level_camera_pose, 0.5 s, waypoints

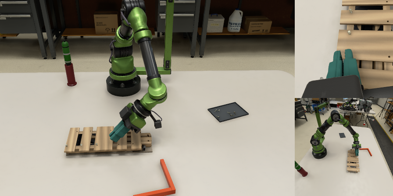R -113 646 721, -68 71 -20, -29 0 96, 6. Camera 723, 0 56 83, 100 0 0
R472661430432571480471500596006

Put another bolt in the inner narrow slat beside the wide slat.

R472663430432571480471500596004
